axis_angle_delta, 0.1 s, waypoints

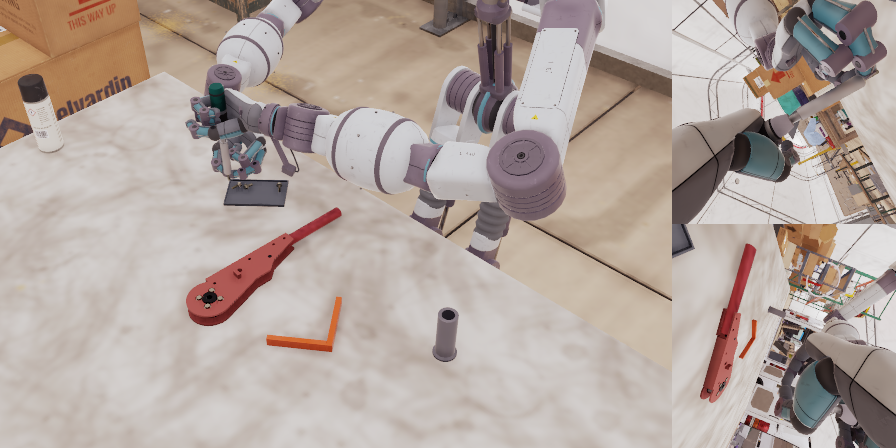R 586 -210 953, 90 37 -22, -38 93 3, 0, tips 26 48 133, 28 69 136, 9 55 79. L 653 -238 1109, 87 -48 0, 48 87 -9, 0, tips 47 -77 128, 30 -50 81, 8 -50 80. Base. Camera 1337 900 1970, -52 -54 -66, -70 71 -3

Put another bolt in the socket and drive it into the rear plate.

right position: 0.0 0.0 0.0; rotation: 0.27 -0.36 -0.89 0.5; thumb: -0.1 -0.2 0.0; index: 0.0 0.2 0.0; middle: 0.0 0.0 0.0
left position: -0.1 -0.1 0.0; rotation: -0.17 0.85 -0.51 0.3; thumb: -0.1 -0.3 -0.2; index: 0.1 -0.9 -0.6; middle: 0.0 -0.3 -0.2
base: 0.0 0.0 0.0
